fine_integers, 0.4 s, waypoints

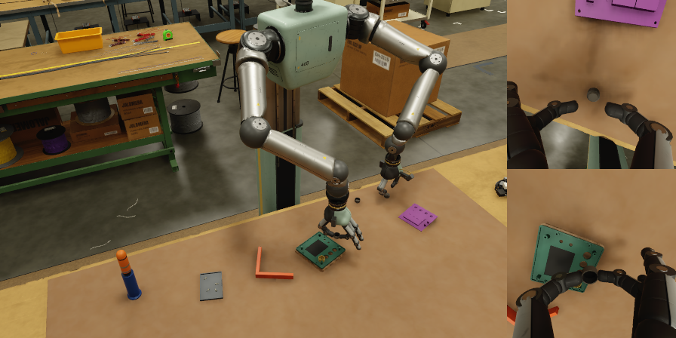R 527 -206 81, 6 4 -100, 83 55 7, 18, tips 0 -21 129, 23 80 145, 0 15 130, -23 81 144. L 416 185 37, -1 6 -100, 11 -99 -6, 36, tips 0 28 129, 23 -103 129, 0 -26 130, -23 -103 129. Base. Camera 1294 -1003 1190, -69 42 -59, 55 84 -5
52733,-20622,8137,14697,27382,927,1777,0,-2070,12879,2303,7990,14462,0,1477,13033,-2303,8056,14446,41631,18511,3667,-30749,-1747,95,3588,0,2768,12888,2303,-10260,12895,0,-2590,13022,-2303,-10257,12910,0,0,0

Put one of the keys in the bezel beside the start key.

53382,-24952,6788,20225,23441,794,283,0,-1741,12674,2303,7955,14479,0,804,12739,-2303,8052,14451,41650,18472,3676,-30759,-1748,100,3612,0,2791,12887,2303,-10249,12888,0,-2600,13013,-2303,-10303,12944,-1,-1,1
